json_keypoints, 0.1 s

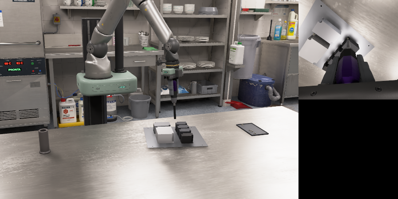R 426 305 201, 9 6 -99, -53 85 0, 31. Base. Camera 1755 -285 595, -90 31 -29, 32 95 2
{"arm": {"points": [415.0, 297.8, 320.0, 439.4, 283.2, 200.7, 412.8, 326.3, 200.7]}, "base": [0.0, 0.0, 0.000]}

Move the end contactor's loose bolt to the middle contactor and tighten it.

{"arm": {"points": [415.9, 297.3, 312.2, 437.7, 286.8, 192.9, 416.4, 321.5, 192.9]}}
